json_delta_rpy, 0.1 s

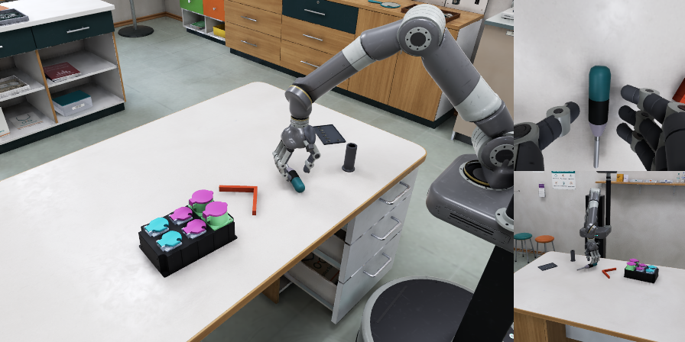R 594 186 67, 0 0 -100, 54 84 0, 54, tips 0 -40 176, 30 37 178, 0 37 178, -30 38 178. Base. Camera -129 1197 915, 55 -61 -57, -74 -67 1

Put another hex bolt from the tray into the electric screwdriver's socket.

{"arm": {"position": {"x": -0.1, "y": 0.0, "z": 3.9}, "grip": 0.36}}
